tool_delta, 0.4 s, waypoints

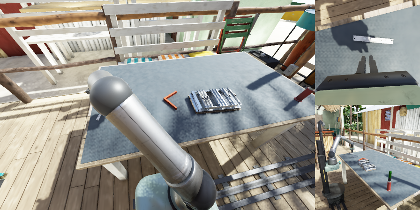R -322 585 484, -21 98 -1, -7 0 100, 10. Base. Camera 629, 0 74 67, 100 0 0

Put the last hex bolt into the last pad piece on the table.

R420509483502467458500
